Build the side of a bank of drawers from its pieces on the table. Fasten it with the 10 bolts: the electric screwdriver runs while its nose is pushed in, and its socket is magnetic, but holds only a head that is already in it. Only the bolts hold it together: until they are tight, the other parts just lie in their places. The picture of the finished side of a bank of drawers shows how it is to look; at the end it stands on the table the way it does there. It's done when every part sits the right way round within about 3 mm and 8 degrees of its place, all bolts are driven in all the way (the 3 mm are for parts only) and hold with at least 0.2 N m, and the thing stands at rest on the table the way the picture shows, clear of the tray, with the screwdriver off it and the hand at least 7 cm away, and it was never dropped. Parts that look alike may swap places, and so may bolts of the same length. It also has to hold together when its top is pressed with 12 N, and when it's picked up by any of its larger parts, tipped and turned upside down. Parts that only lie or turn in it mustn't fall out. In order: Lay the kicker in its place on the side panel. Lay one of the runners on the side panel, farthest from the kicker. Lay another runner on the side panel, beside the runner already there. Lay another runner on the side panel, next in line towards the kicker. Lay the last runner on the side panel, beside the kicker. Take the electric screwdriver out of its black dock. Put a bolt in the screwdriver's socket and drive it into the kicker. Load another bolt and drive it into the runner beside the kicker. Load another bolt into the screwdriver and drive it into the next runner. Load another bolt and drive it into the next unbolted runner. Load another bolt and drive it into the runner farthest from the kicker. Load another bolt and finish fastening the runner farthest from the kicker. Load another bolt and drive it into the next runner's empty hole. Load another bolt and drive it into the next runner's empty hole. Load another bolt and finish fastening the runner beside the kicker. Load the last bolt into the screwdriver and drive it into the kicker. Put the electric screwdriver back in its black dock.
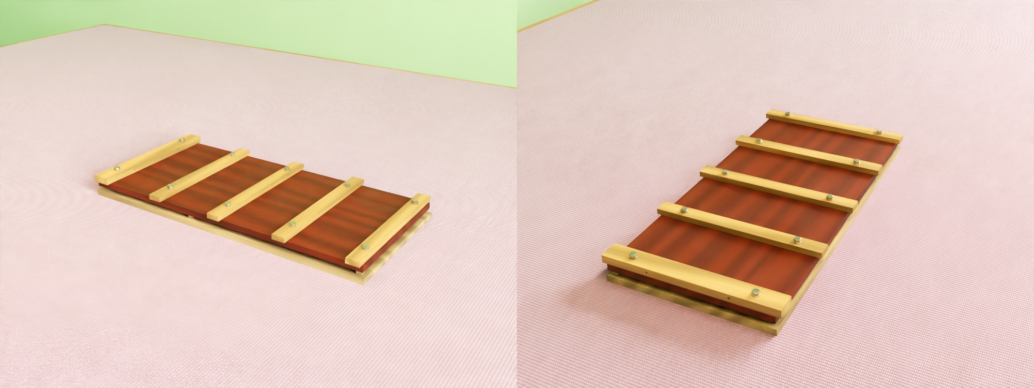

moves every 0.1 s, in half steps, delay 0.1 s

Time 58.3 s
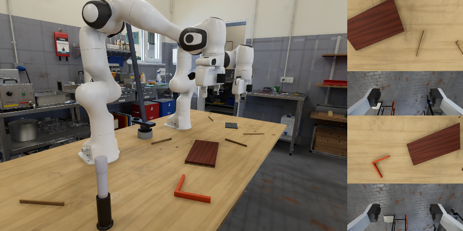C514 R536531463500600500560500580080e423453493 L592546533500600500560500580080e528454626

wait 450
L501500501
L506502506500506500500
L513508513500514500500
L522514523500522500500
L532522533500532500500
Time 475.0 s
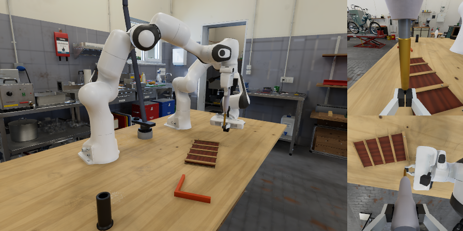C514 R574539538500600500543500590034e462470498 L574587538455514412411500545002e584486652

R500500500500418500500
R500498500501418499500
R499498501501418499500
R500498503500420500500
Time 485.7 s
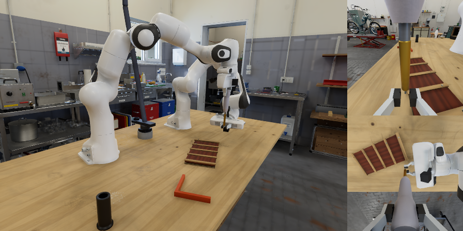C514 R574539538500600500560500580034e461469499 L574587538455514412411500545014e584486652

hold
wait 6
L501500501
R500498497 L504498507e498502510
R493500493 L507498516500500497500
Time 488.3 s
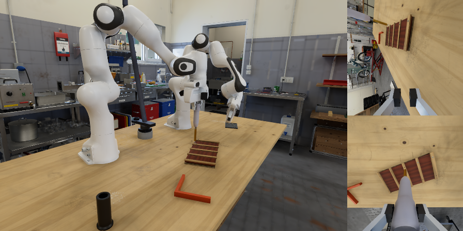C514 R530557519501600500560500580034e424454501 L593585582462558428511580559014e550460652

L528512563499544445500
L526512561499546448500
L525512560501548449500e487494493
L525512560502550451500
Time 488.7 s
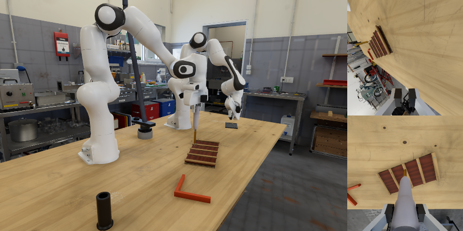C514 R529560518500600500560500580034e425454501 L599587596467572438560566545011e545457649

L526512561502552453500
L529514561503554455500
L528516560505554456500
L526516558506556460500
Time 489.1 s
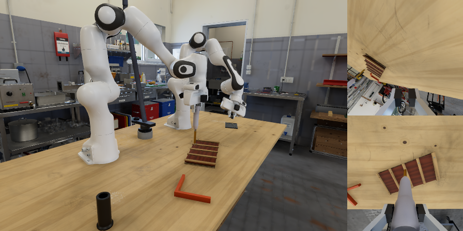C514 R529560518501600500560500580034e425454501 L605590609474583451591538515011e544457649

L526518561508558462500
L528520563509560463503
L526522561510560465500
L528522560510562468500
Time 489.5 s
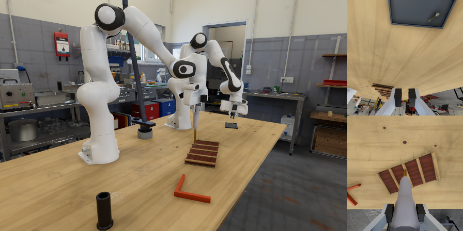C514 R529560518501600500560500580034e425454501 L611594622481592465596510473011e545458654

L528522560512564472496
L528522560513564473500
L526524558514564475500
L526528558516562479500
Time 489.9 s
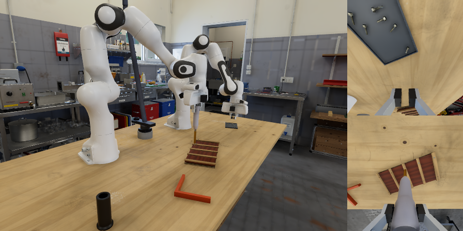C514 R529560518501600500560500580034e425454501 L617599635488597480573494431006e549461660

L525530554516560482500
L521532547516554485500
L516532540513544487500
L511532531510532490500
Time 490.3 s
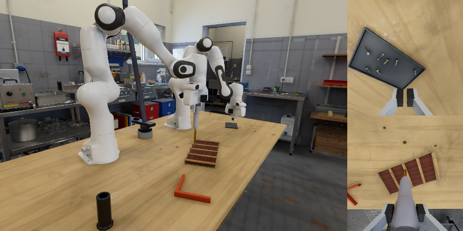C514 R529559518501600500560500580034e425454501 L622605647496600494534496406006e554465665

L508528520509522494500
R501498501 L504524510506512497500
L500518503501504499500
L499512501
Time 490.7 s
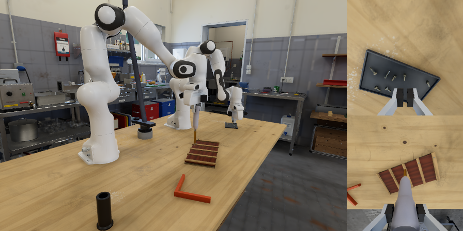C514 R529559518501600500560500580034e425454501 L624611652500600500515500401006e559469667

hold
L500500500500500500500
hold
hold
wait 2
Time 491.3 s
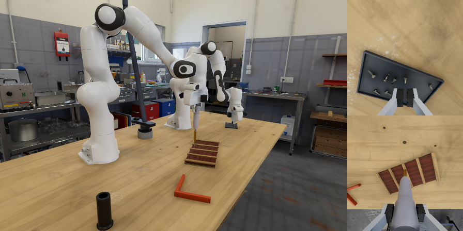C514 R530559519501600500560500580034e425454501 L624612652500600500515500401006e560470667

hold
hold
hold
hold
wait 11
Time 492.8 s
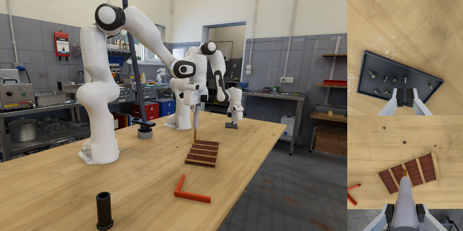C514 R530559519501600500560500580034e425454501 L624612652500600500515500401006e560470667

hold
hold
hold
hold
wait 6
